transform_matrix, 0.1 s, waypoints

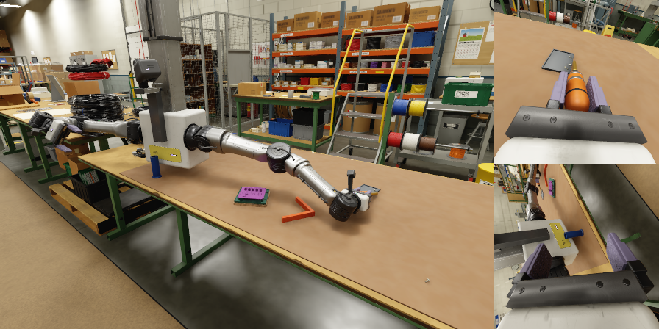R 365 -278 234, -20 84 -50, 44 -37 -82, 92. L 28 942 61, -95 29 -9, 29 96 2, 31. Base. Camera 1053 982 537, -83 -44 -35, -46 89 -2
right matrix: 0.876 0.439 -0.201 0.365 0.382 -0.375 0.845 -0.278 0.296 -0.817 -0.496 0.234; gripper: 0.092
left matrix: -0.091 0.291 -0.952 0.028 0.008 0.957 0.291 0.942 0.996 0.019 -0.089 0.061; gripper: 0.031
base: 0.000 0.000 0.000

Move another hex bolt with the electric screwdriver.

right matrix: 0.876 0.438 -0.201 0.365 0.379 -0.370 0.848 -0.281 0.297 -0.819 -0.491 0.234
left matrix: -0.101 0.247 -0.964 0.024 0.023 0.969 0.246 0.917 0.995 0.003 -0.104 0.061; gripper: 0.000
